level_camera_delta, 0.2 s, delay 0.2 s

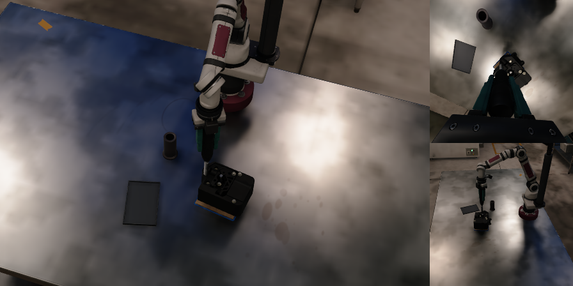R 51 1344 1001, 1 100 -2, 97 -1 23, 32. Camera 1568, 4 80 60, 100 -5 0

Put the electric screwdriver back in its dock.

R498485505501497500469
